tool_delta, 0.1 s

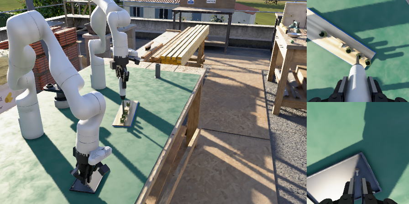R -234 657 763, -14 98 10, -59 0 -81, 10. L -150 485 1271, 2 100 -1, 48 -1 -87, 32. Camera 702, 0 42 91, 100 -1 0

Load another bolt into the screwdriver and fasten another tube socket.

R500500500500500500500 L500500501500500500468
